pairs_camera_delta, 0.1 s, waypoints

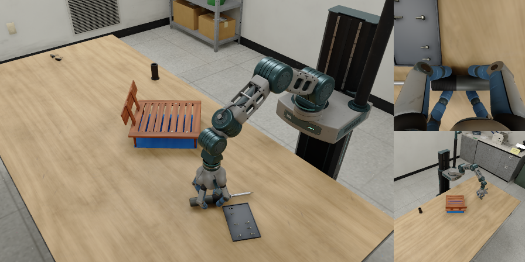R 49 241 1273, 0 79 61, -83 -34 44, 49, tips 0 -35 158, 37 0 157, 0 33 158, -34 0 158. Base. Camera 1746, 0 -79 -61

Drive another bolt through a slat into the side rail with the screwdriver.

position x=+0 y=+1 z=+0 rotation rx=-0.2 ry=-0.2 rz=-0.6 grip=-19 thumb thumb_x=+0 thumb_y=+16 thumb_z=-6 index index_x=-21 index_y=+0 index_z=-8 middle middle_x=+0 middle_y=-20 middle_z=-9 ring ring_x=+20 ring_y=+0 ring_z=-9 | base forward=+1 left=+0 turn_left=+0.0
